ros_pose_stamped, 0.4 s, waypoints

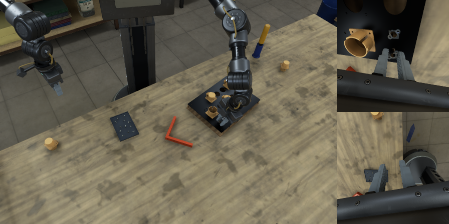R 510 -380 267, 0 0 -100, -87 -50 0, 28. L 636 310 57, -9 -22 -97, 94 32 -16, 20. Base. Camera 1264 -92 1047, -58 13 -80, 19 98 3
right_pose: {position: {x: 0.5096, y: -0.3799, z: 0.2672}, orientation: {x: -0.866, y: 0.500, z: -0.002, w: 0.001}}
right_gripper: {position: 0.0278}
left_pose: {position: {x: 0.6363, y: 0.3101, z: 0.0572}, orientation: {x: 0.573, y: 0.811, z: -0.117, w: 0.029}}
left_gripper: {position: 0.0199}
base: {forward: 0.0000, left: 0.0000, turn_left: 0.000}

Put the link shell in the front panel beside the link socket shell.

right_pose: {position: {x: 0.5097, y: -0.3799, z: 0.2674}, orientation: {x: -0.866, y: 0.500, z: -0.002, w: 0.002}}
left_pose: {position: {x: 0.6374, y: 0.3121, z: 0.0549}, orientation: {x: 0.573, y: 0.811, z: -0.113, w: 0.027}}
left_gripper: {position: 0.0000}
